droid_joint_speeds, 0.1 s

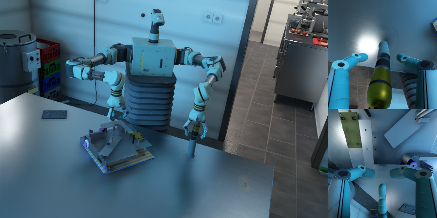R joints 86 48 -84 107 -128 114 -63, 477 -238 151, -2 3 -100, -8 -100 -2, 36, tips 0 -26 133, 23 13 133, -22 13 133. L joints 105 19 -123 64 -91 90 -70, 612 183 153, -5 4 -100, 18 -98 -5, 75, tips 0 45 147, 40 -23 147, -39 -23 147. Torso joints 326. Base. Camera 2014 -315 1025, -87 19 -46, 16 98 11

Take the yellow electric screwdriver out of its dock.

[0.00, 0.00, 0.00, 0.00, 0.00, 0.00, 0.00, 0.75, 0.000, 0.000, 0.000, 0.000, 0.000, 0.000, 0.000, 0.000, 0.000, 0.00, 0.00, 0.00, 0.00, 0.00, 0.00, 0.00, 0.47, 0.000, 0.000, 0.000, 0.000, 0.000, 0.000, 0.000, 0.000, 0.000, 0.000, 0.000, 0.000, 0.00]
